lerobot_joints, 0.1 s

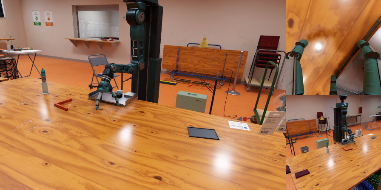R joints 11 -13 112 12 -60 161, 373 -40 24, 1 -1 -100, -100 -9 -1, 148, tips 0 -84 153, 70 40 154, -74 42 152. Torso joints 715. Base. Camera 1225 714 494, -83 -45 -34, -49 87 5
{"j1.pos": 11.3, "j2.pos": -13.0, "j3.pos": 111.9, "j4.pos": 11.8, "j5.pos": -59.6, "j6.pos": 161.1, "grip.pos": 100, "thumb_x.pos": 0.0, "thumb_y.pos": -84.1, "thumb_z.pos": 152.7, "index_x.pos": 69.6, "index_y.pos": 40.2, "index_z.pos": 154.2, "middle_x.pos": -73.6, "middle_y.pos": 42.5, "middle_z.pos": 152.2, "t1.pos": 714.7, "forward.pos": 0.0, "left.pos": 0.0, "turn_left.pos": 0.0}

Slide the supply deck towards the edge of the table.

{"j1.pos": 11.7, "j2.pos": -15.0, "j3.pos": 112.8, "j4.pos": 10.8, "j5.pos": -58.9, "j6.pos": 162.8, "grip.pos": 100, "thumb_x.pos": 0.0, "thumb_y.pos": -84.6, "thumb_z.pos": 152.0, "index_x.pos": 76.2, "index_y.pos": 44.0, "index_z.pos": 150.9, "middle_x.pos": -73.3, "middle_y.pos": 42.9, "middle_z.pos": 152.2, "t1.pos": 714.6, "forward.pos": 0.0, "left.pos": 0.0, "turn_left.pos": 0.0}
